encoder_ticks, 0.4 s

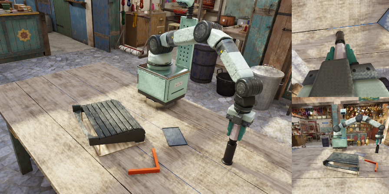R joints -80 63 -13 60 14 59 62, 180 580 152, 0 0 -100, 7 -100 0, 35. Camera 998 838 713, -63 -62 -47, -71 70 5
1142,2765,1899,2728,2207,2716,2752,35

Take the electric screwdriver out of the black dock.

1141,2707,1893,2710,2195,2790,2760,0
